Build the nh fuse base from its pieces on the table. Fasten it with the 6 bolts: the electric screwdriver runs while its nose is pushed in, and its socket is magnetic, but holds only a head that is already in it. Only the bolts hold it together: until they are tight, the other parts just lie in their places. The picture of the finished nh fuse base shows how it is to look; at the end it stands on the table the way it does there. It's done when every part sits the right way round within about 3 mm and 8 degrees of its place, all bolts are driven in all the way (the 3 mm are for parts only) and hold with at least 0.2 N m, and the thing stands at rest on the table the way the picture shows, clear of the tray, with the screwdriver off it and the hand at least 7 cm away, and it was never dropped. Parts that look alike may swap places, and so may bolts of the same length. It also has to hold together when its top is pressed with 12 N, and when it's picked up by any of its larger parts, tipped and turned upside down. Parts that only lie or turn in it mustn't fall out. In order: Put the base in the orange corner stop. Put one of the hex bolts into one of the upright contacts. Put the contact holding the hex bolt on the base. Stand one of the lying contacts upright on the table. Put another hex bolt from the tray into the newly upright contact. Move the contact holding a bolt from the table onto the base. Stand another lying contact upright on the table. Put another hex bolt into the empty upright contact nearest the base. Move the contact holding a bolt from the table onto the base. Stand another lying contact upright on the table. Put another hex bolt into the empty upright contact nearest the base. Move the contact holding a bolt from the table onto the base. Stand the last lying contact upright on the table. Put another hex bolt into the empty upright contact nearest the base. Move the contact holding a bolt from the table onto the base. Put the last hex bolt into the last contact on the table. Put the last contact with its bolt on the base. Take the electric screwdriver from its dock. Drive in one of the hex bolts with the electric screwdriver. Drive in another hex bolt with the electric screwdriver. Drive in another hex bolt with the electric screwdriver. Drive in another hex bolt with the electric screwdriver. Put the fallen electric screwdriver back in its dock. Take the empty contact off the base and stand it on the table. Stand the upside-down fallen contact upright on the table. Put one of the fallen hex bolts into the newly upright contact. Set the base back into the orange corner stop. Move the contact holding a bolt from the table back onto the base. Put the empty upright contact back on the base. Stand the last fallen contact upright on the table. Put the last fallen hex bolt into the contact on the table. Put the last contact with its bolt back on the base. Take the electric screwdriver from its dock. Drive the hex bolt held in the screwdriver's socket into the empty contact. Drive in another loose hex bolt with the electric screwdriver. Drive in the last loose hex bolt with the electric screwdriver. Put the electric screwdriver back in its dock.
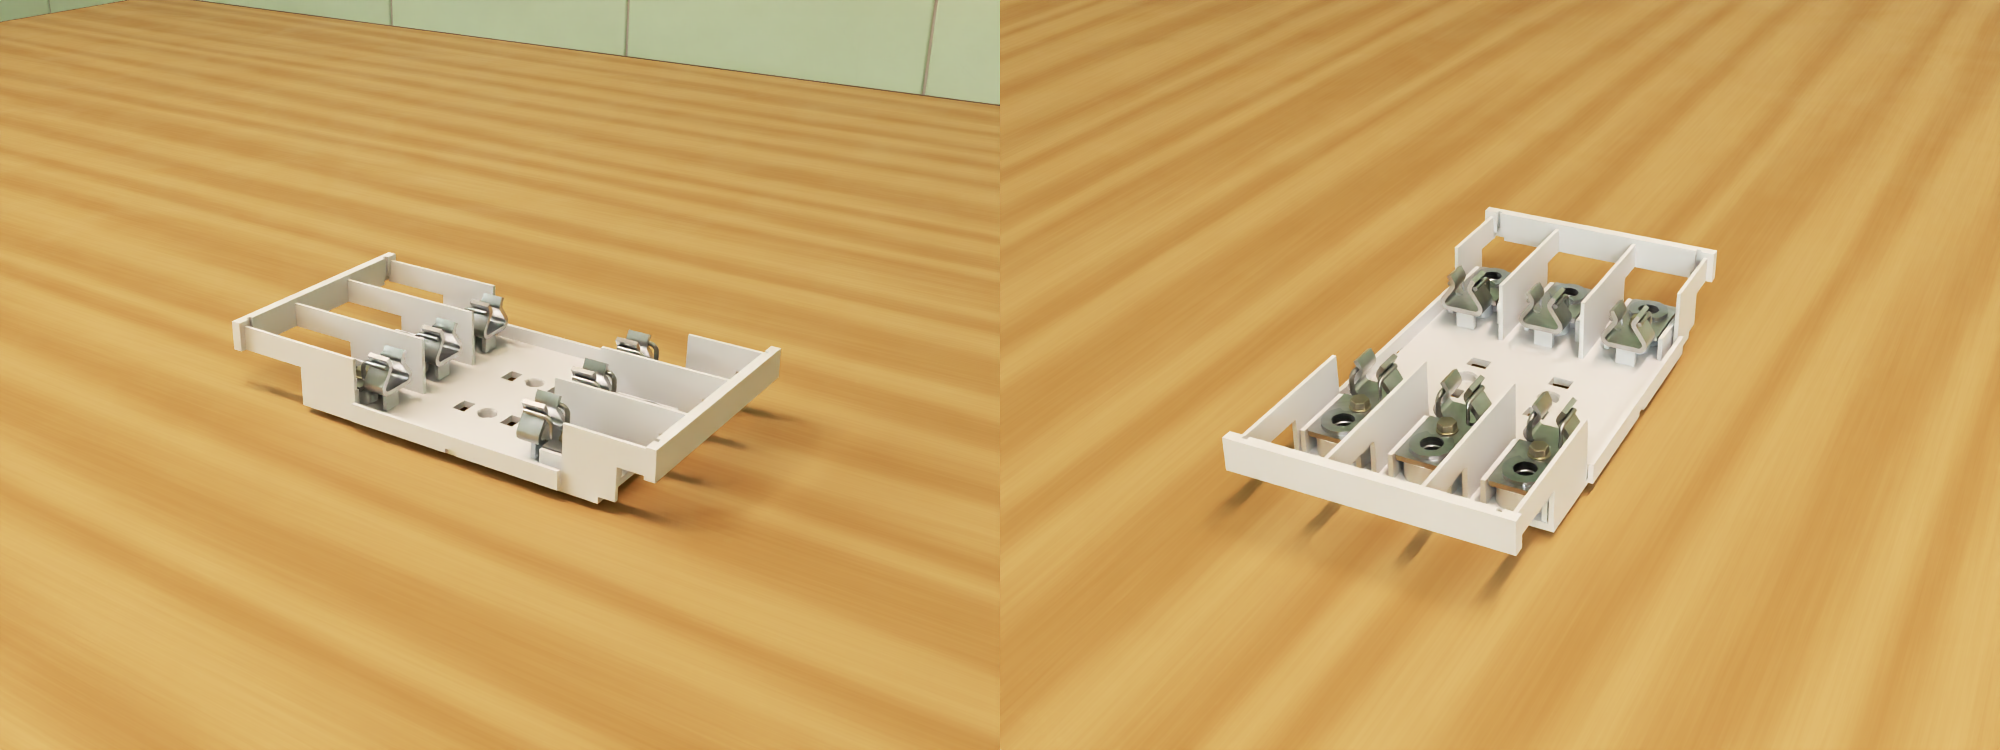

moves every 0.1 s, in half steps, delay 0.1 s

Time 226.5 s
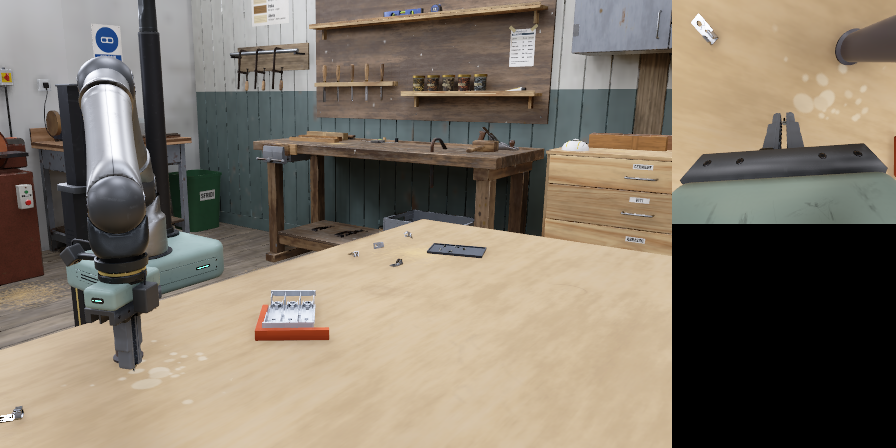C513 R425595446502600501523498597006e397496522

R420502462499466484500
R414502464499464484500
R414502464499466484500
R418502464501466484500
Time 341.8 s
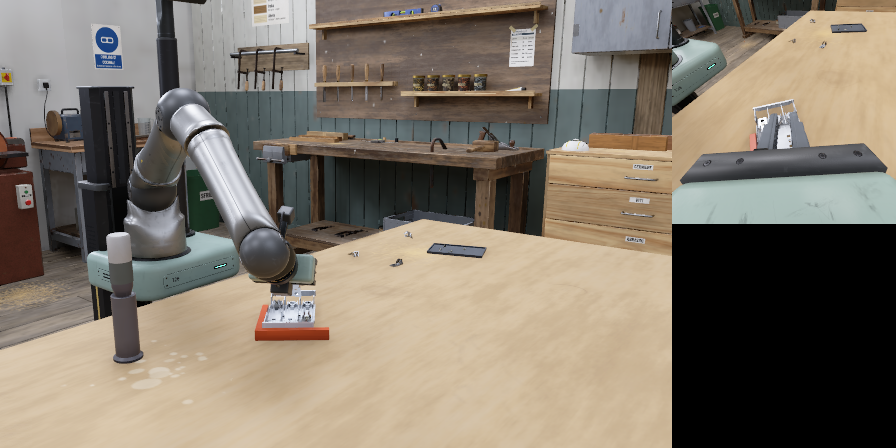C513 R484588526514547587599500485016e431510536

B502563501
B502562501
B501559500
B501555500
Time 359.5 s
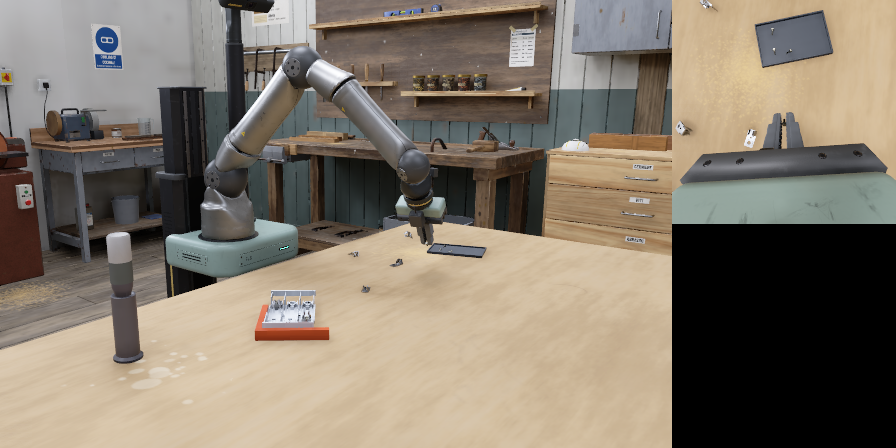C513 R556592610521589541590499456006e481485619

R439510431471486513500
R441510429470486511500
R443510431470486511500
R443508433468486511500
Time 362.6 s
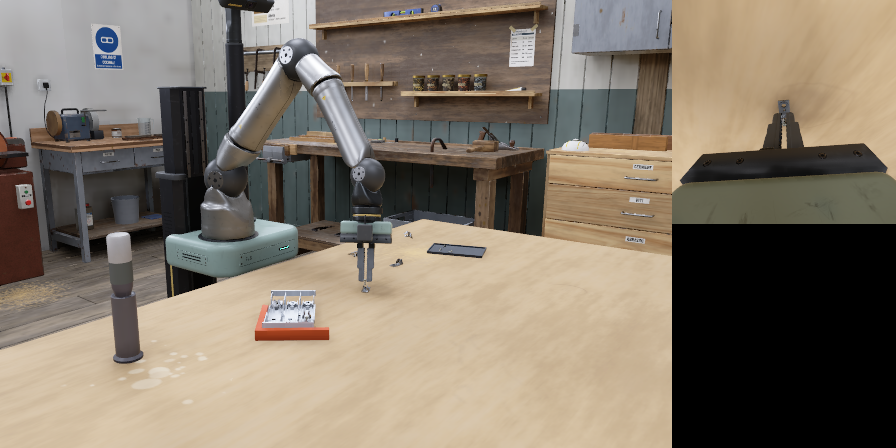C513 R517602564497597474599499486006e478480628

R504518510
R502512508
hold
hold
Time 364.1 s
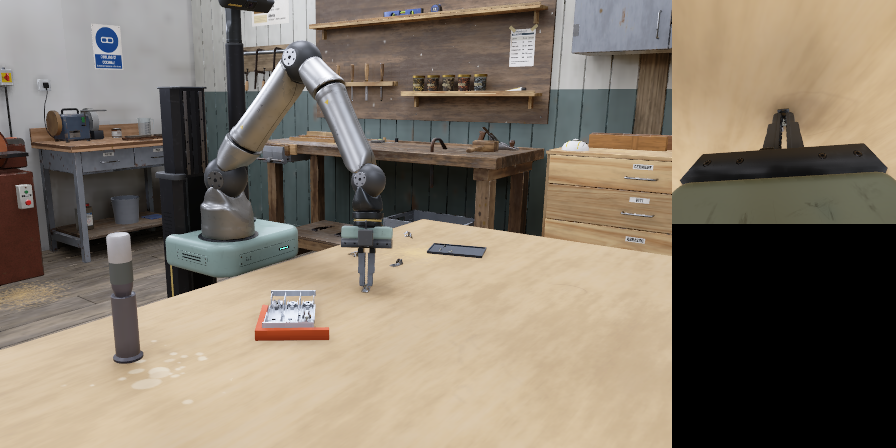C513 R517605566497597474599499486006e480482628

R500502500
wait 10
R500502500500500500507
hold
R500498500500498500529
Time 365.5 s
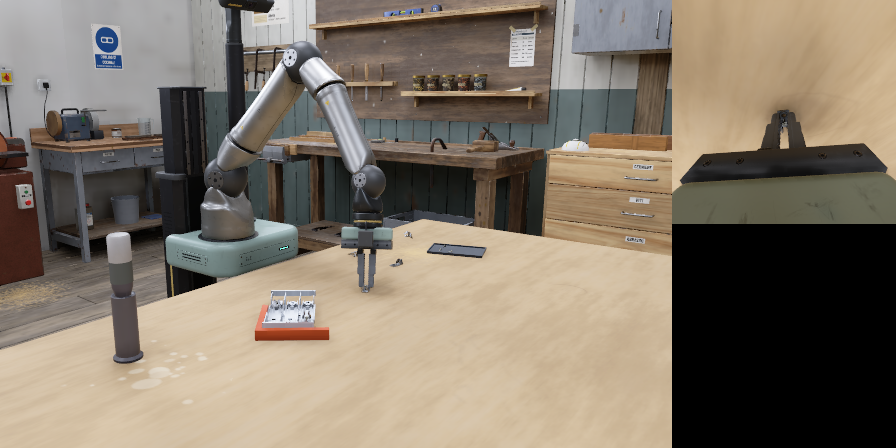C513 R517606566497597474599499486013e480482628

R500486500502490500500
R498478498504476500500
R498482496510450502500
R500492498514426503500
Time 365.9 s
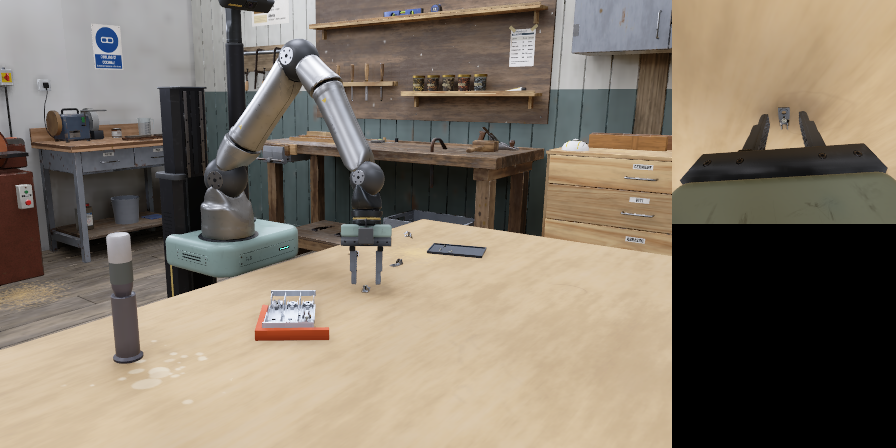C513 R517603566499597476600500495042e477480626

R498496496516416505500
R498496498516414507500
R500496498514414509500
R500498500513414511500
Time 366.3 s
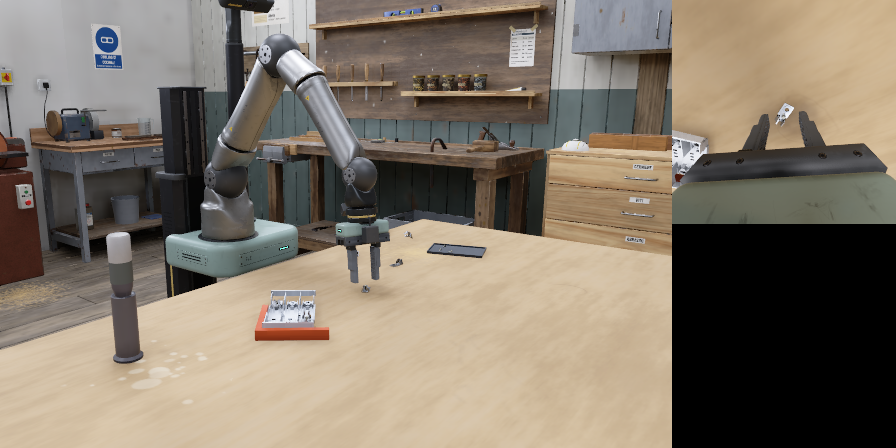C513 R517602565506599489584501554042e466479614

R500498498511418512500
R500498496509426512500
R500498498504442510500
R500500500502462508500
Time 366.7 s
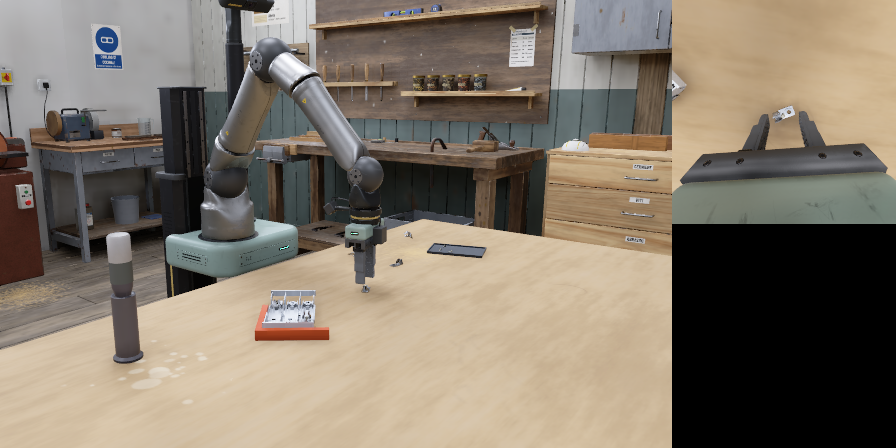C513 R517601565500600500537500593042e463482605

R500500500502478506500
R498498498500488502500
R498498498500492500500
R500500500
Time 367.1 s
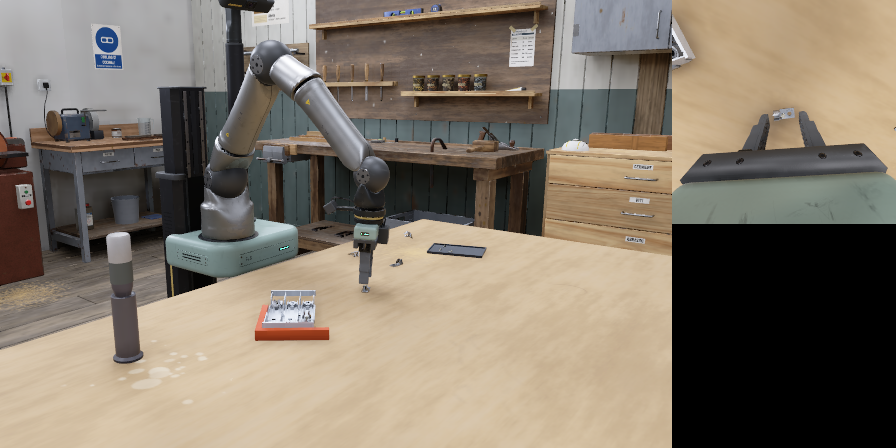C513 R517601565496600501516500599042e464483604

R502502500500498502500
hold
hold
hold
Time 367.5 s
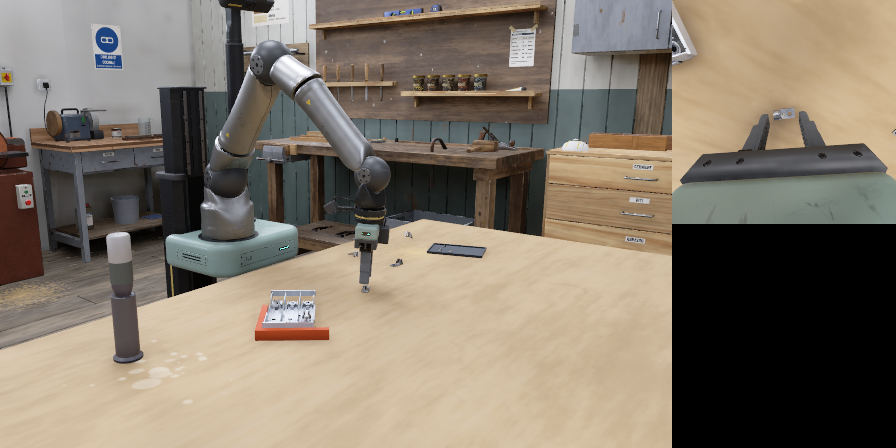C513 R517601565495600501514500599042e464483604

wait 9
R500506500
R500520500
R502534500
R502528500
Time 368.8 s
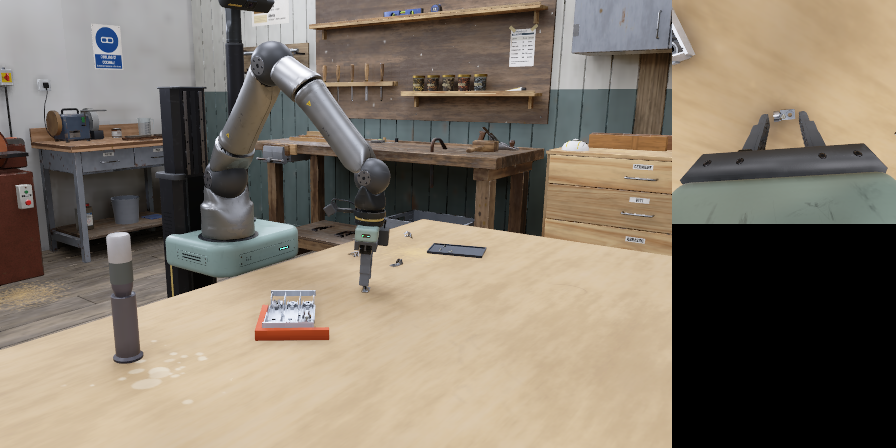C513 R517603565495600501514500599042e465484603

hold
hold
hold
hold
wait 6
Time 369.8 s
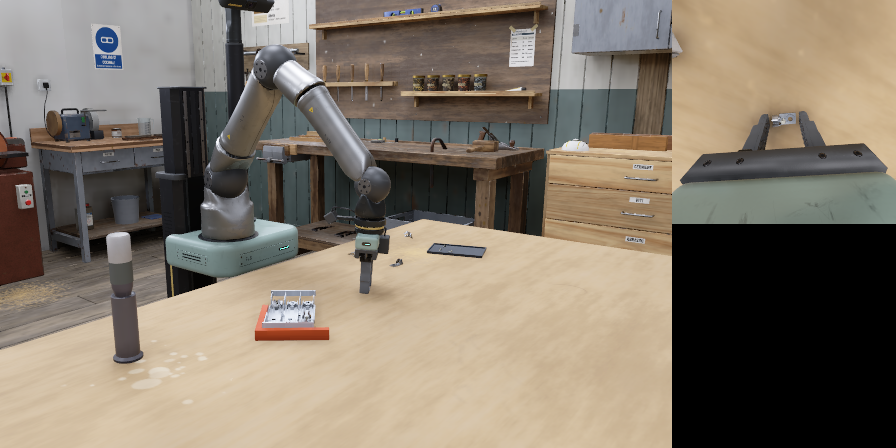C513 R517606565495600501514500599042e466486602

R500502500
R500504500
R500504500500500500497
hold
R500504502500500500497
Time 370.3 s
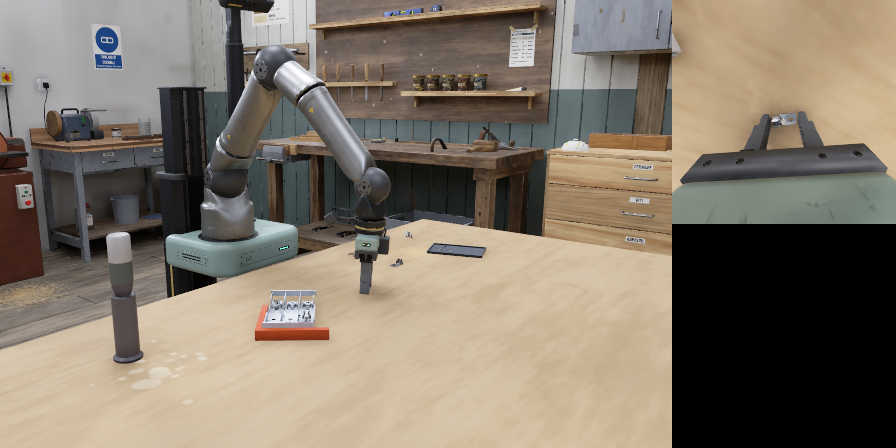C513 R517607565495600501514500599039e466486602

hold
R500502502500500500497
hold
R500502500500500500497
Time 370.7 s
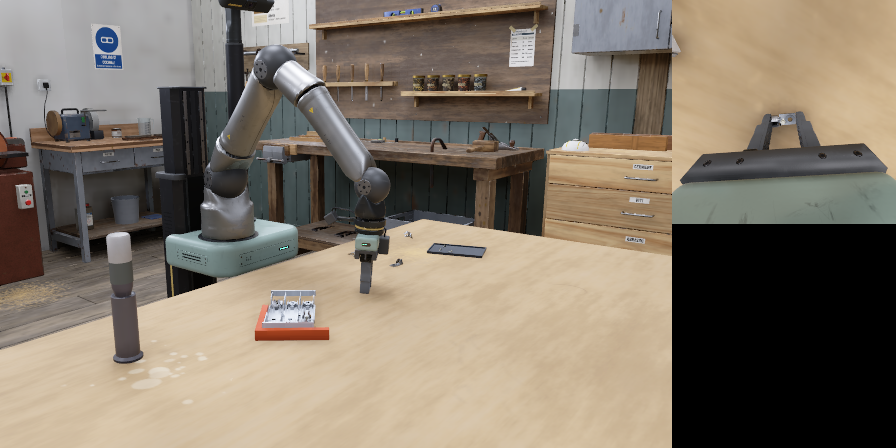C513 R517607565495600501514500599034e466486602

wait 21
R500490500
R500470500
R494442496
R485422489
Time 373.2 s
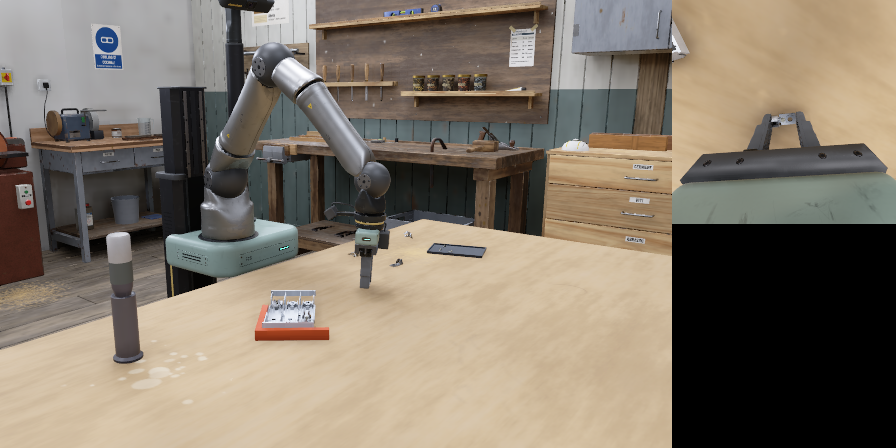C513 R517602565495600501514500599034e465484603

R467434475500496500500
R444464459500492500500
R429490445502490500500
R427502441502490502500
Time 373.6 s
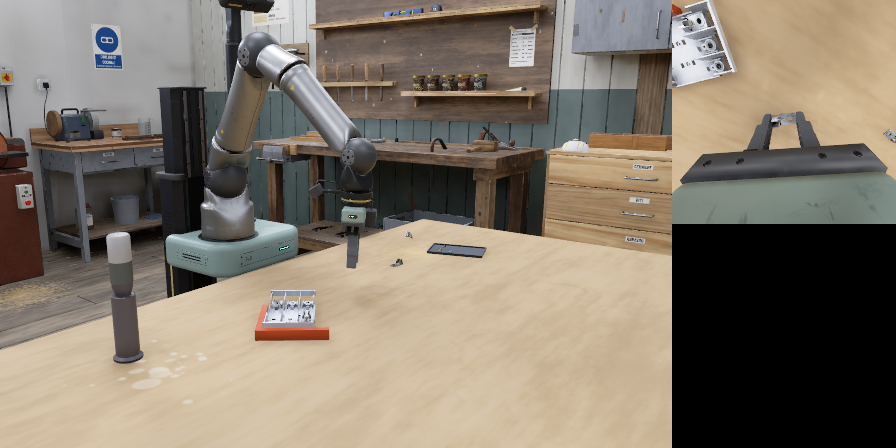C513 R505591556496600501509500600034e454478605

R425506439500490502500
R423504439500490500500
R421502442500492500500
R423502443498492500500
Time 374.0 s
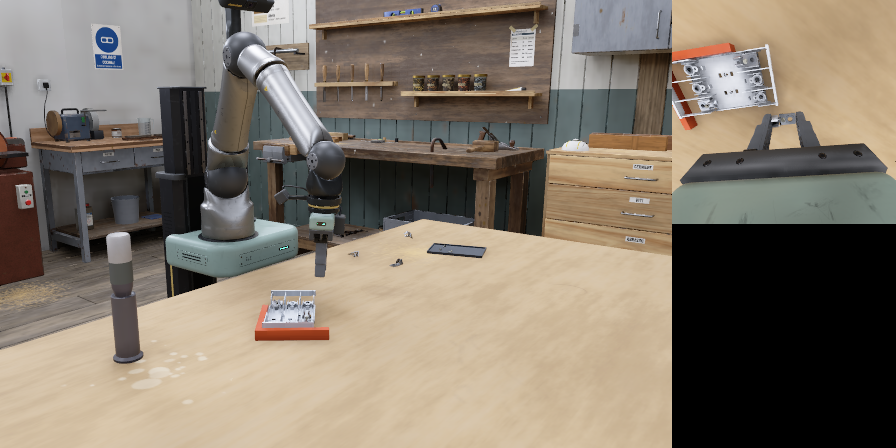C513 R488591543495600501501499600034e447479600

R438510453498492500500
R458522468500494502500
R481528481
R496524492
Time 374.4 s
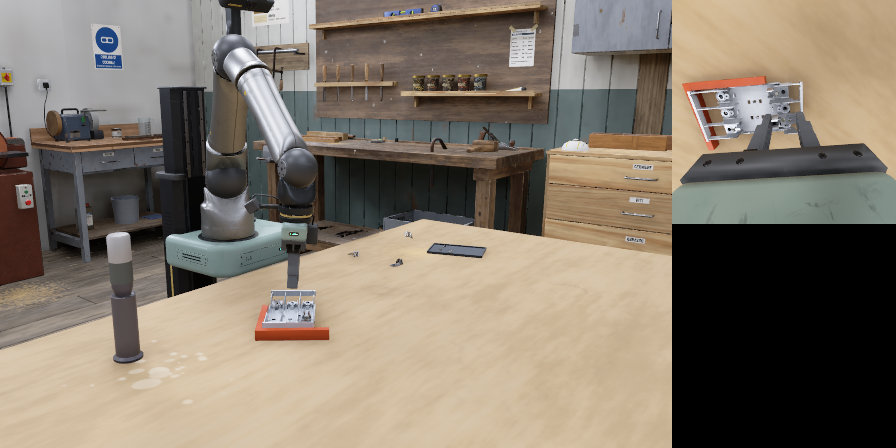C513 R479595535494600501497499600034e444481596

R502516498
R502512500
R500508500
hold
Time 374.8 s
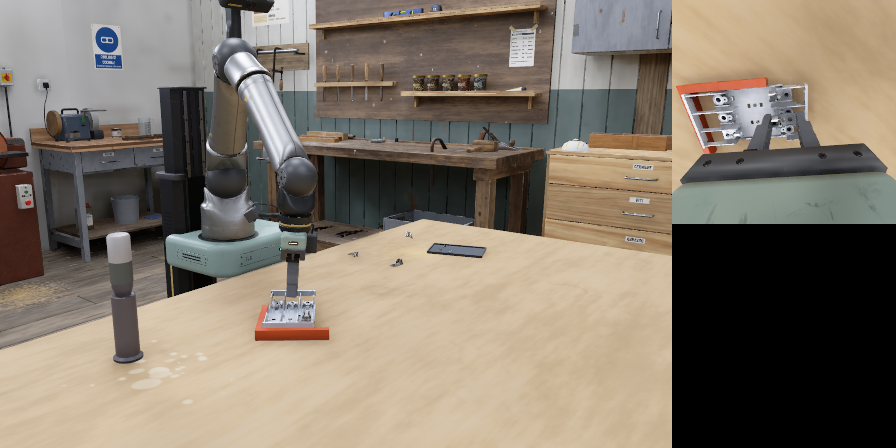C513 R479598535494600500497499600034e444483594

hold
R500500500
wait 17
R500502498502500498500
R500504496
R500504496
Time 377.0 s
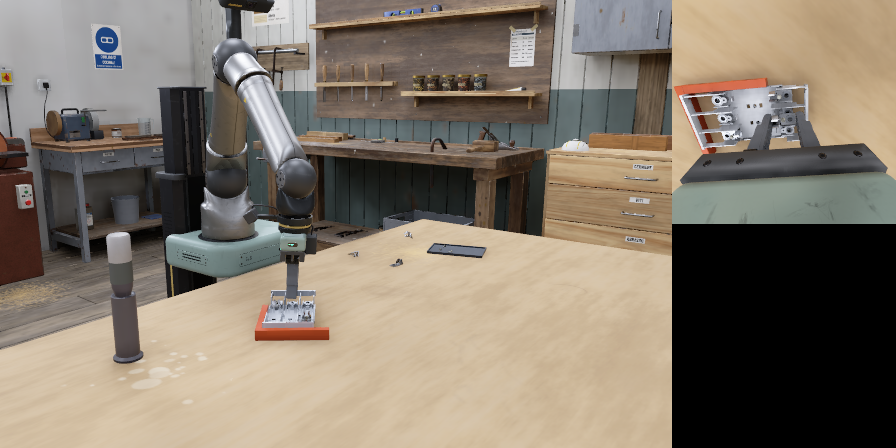C513 R478599535495600501497499600033e444483593

hold
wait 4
R500506500
R500514500
R500518500
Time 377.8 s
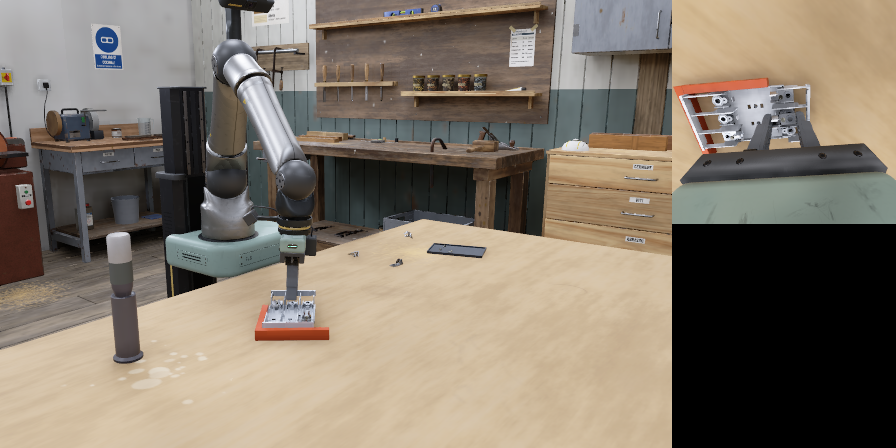C513 R479600534495600501497499600033e444484592

hold
hold
hold
hold
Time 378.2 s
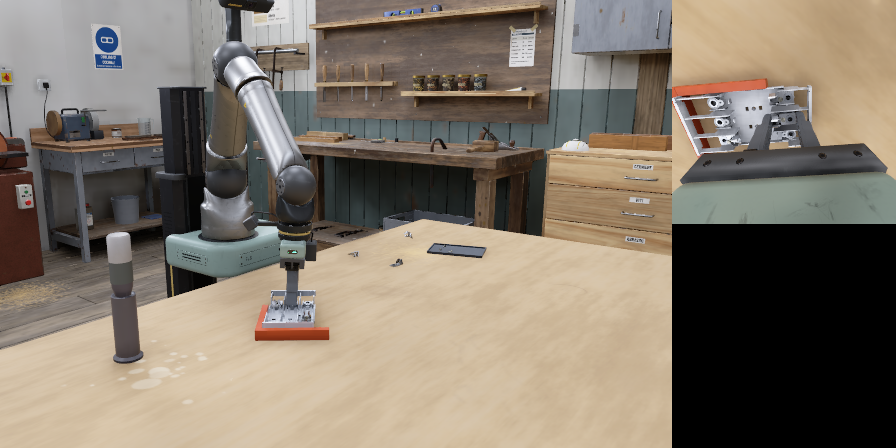C513 R479602534495600501497499600033e445485591

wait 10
R500506500
R500512500e500512500
R500510500
hold
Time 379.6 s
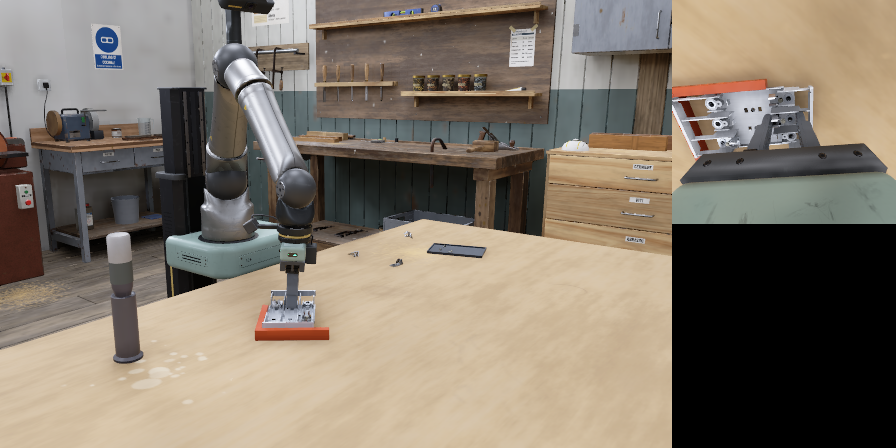C513 R479604534495600501497499600034e445486591

hold
hold
hold
hold
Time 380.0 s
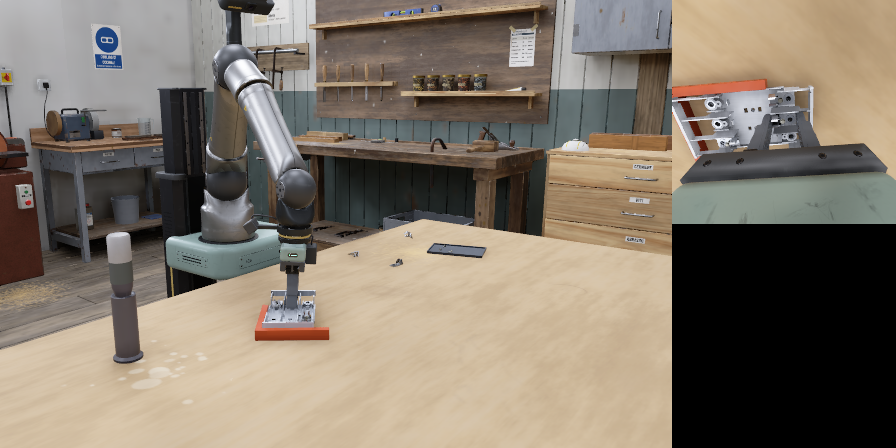C513 R479604534495600501497499600034e445486591

hold
hold
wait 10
R500502500502500500505
hold
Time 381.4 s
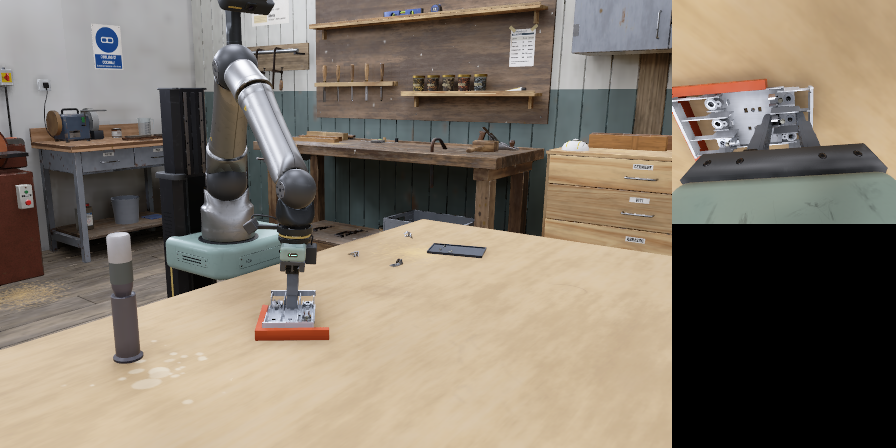C513 R479604534495600501497499600035e445486591

hold
hold
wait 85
R500496500
R500476500
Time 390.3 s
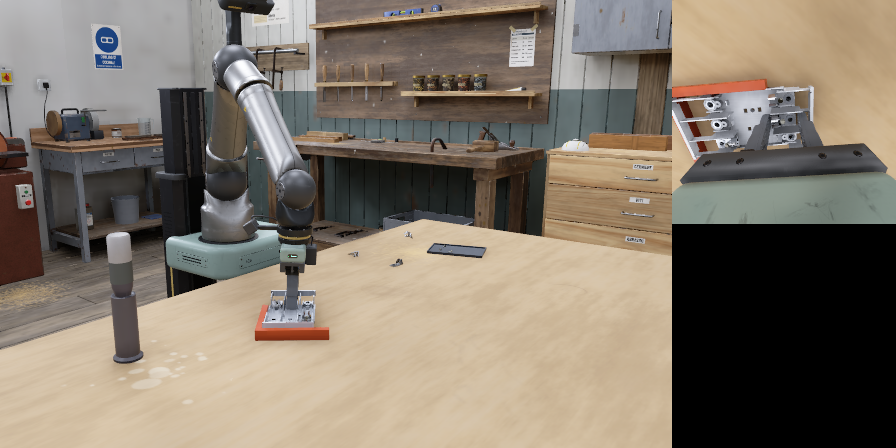C513 R479604534495600502497498600039e445487591

R502454504500498498497
R509446522500488496500
R518450541500474494497
R525470559502462492500
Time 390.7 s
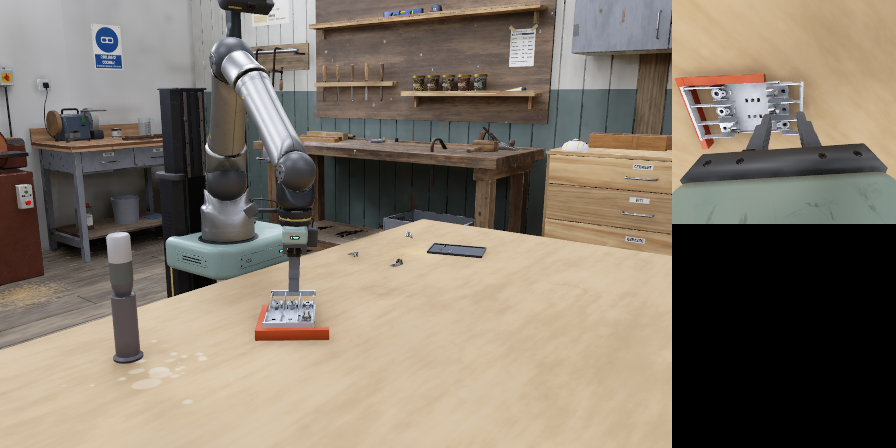C513 R480594538497600501490498599033e443482596

R527492569504456490497
R529502573503454488500
R531504575505452488500
R531504575506452490500
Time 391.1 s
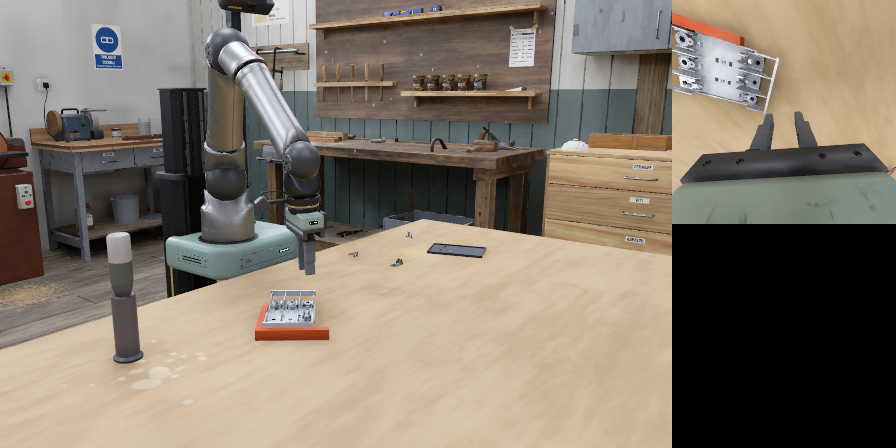C513 R486592553505600504457499590030e439476603

R531506575508452490500
R530506579510452490500
R530508581510452490500
R530504581510454492500
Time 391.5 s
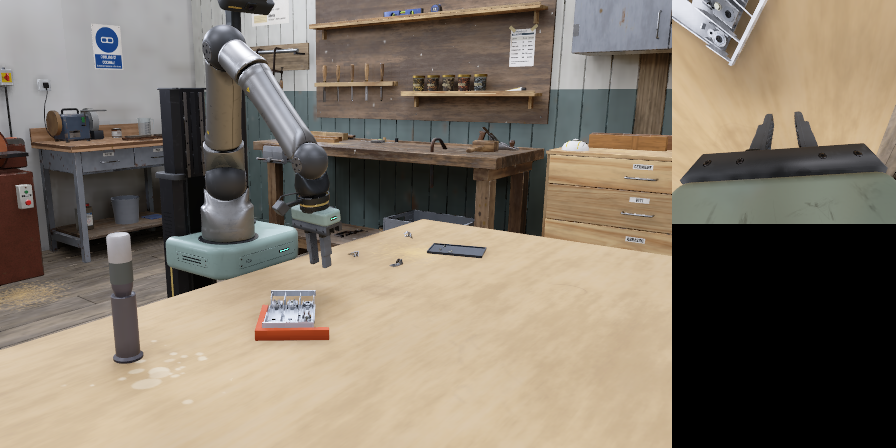C513 R493593570510599512426499568030e437475606

R528502577510454494500
R528502577512452493500
R530504577512452493500
R530506577512452495500
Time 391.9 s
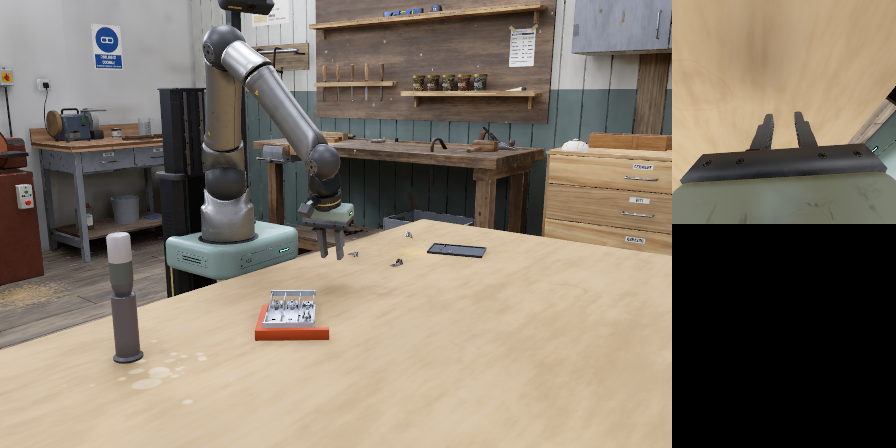C513 R499594588508597523407499536030e437475606

R530504579512452497500
R530502577514452497500
R529500573514454499500
R529502573512454501500
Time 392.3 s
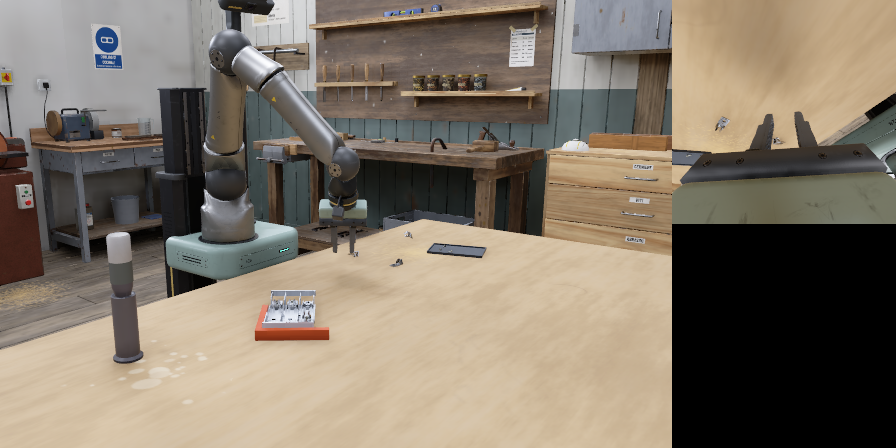C513 R505595605499594534400500499030e441477602

R529504575512452501500
R531504573512454501500
R531504567512456501500
R525508555508464504500
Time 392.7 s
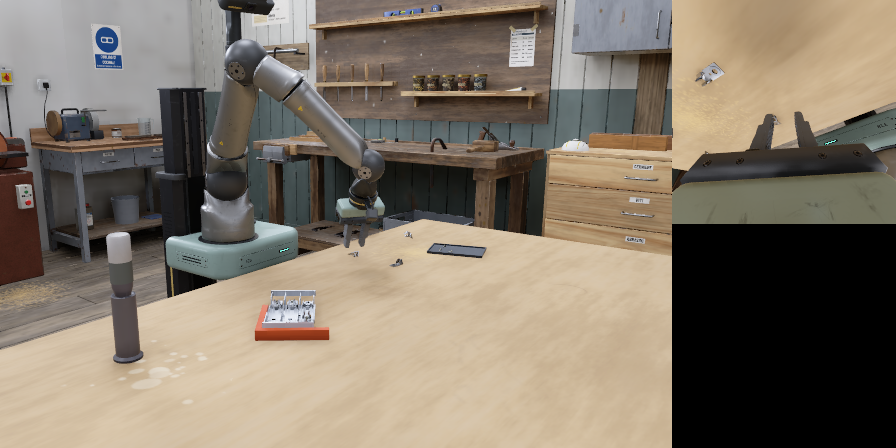C513 R512595621485590540407500464030e450483598

R516514541506476504500
R509520524504488502500
R502522506
R500514500
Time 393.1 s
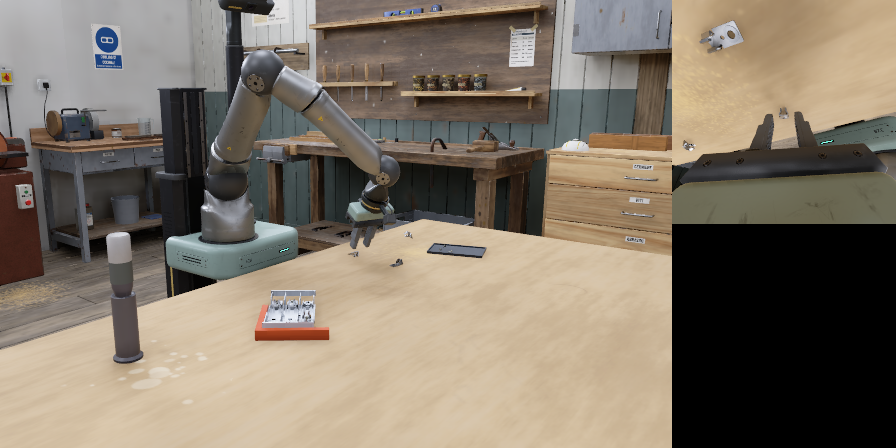C513 R515599629476588540414500449030e460489595

R500508500
R500504500
R498502502
hold
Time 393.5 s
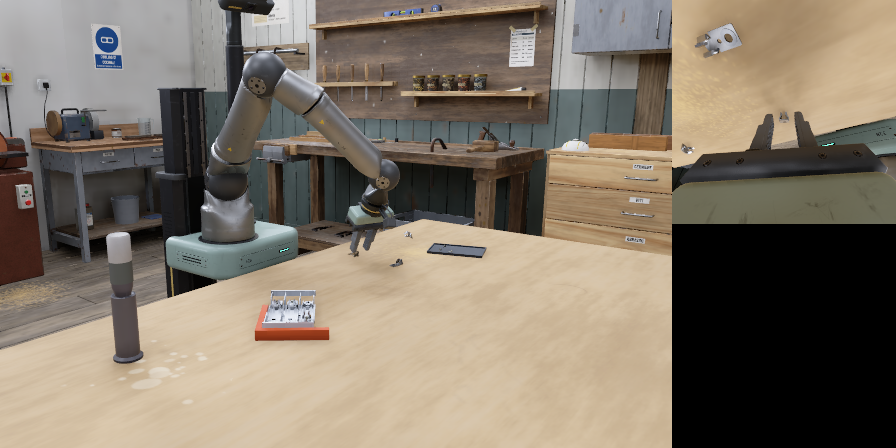C513 R515601629476588540414500450030e461490594

R500502500
hold
hold
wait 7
R498504502
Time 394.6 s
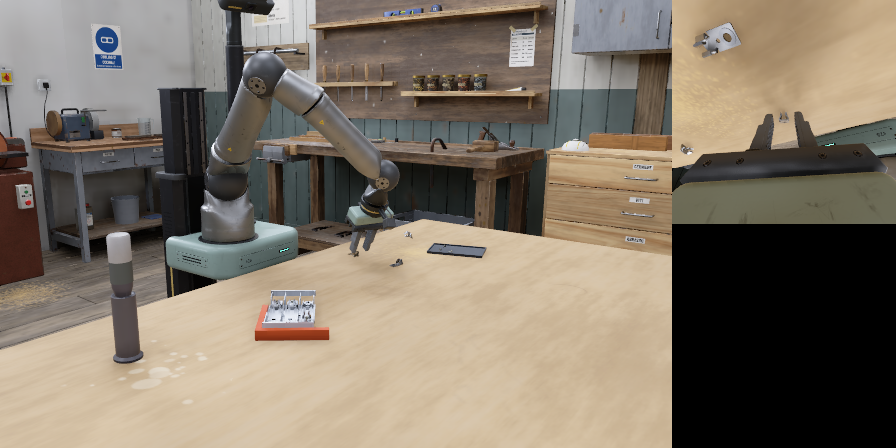C513 R515601629476588540414500450030e461490594

R495518512e504510492
R493528518
R495520512e504512490
hold
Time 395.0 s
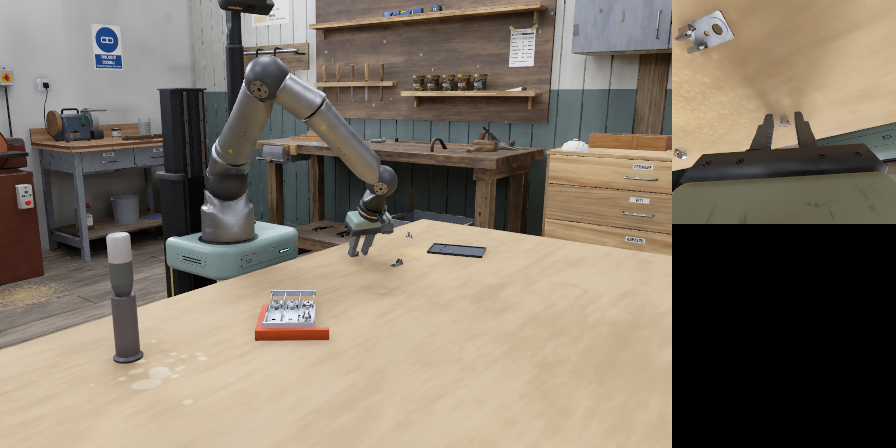C513 R514605632476588540414500449030e462492593

hold
hold
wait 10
R500500500500500500497
hold
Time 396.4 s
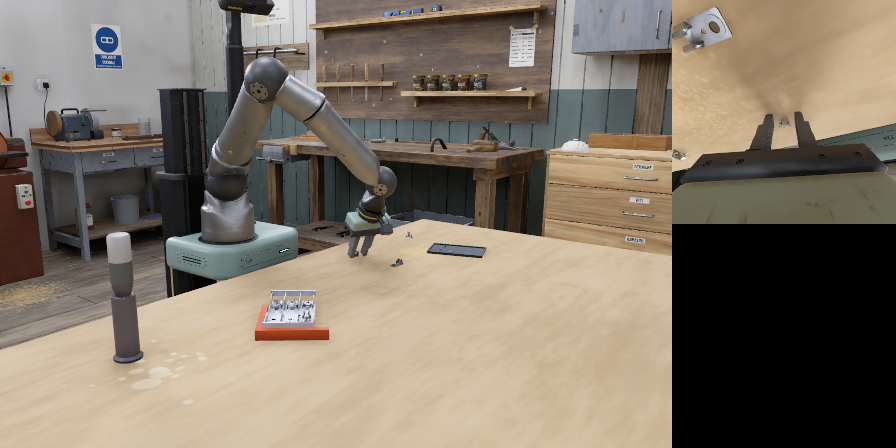C513 R514605632476588540414500450030e462493592

R500500500500500500497
hold
R500500500500500500497
hold
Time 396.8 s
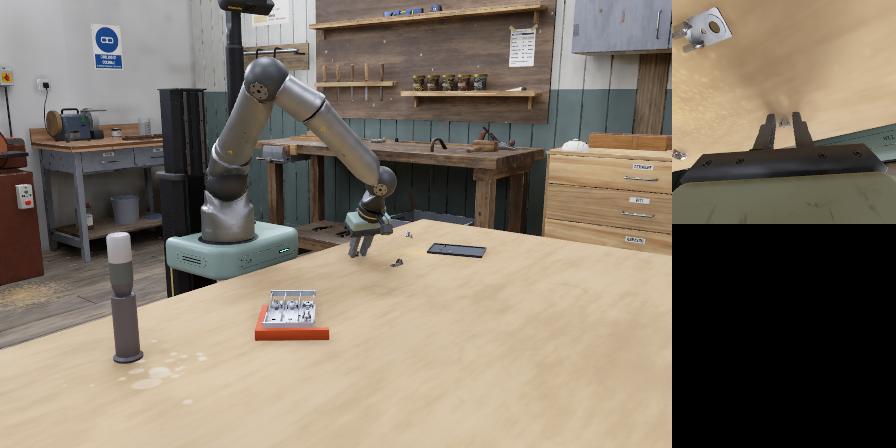C513 R514605632476588540414500450021e462493592

R500500500500500500497
hold
R500500500500500500497
hold
hold
hold
R500500500500500500497
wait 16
R500492500
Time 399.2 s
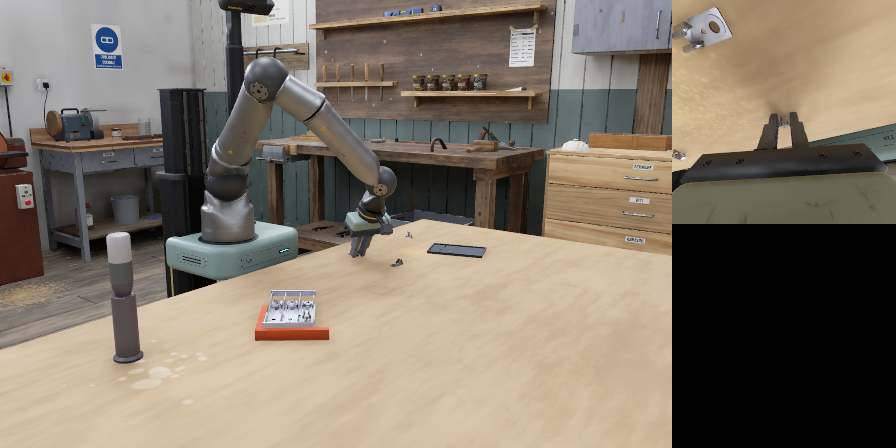C513 R514605632476588540414500450016e462493592

R500470500
R502448496
R506430490
R513432479492504494500
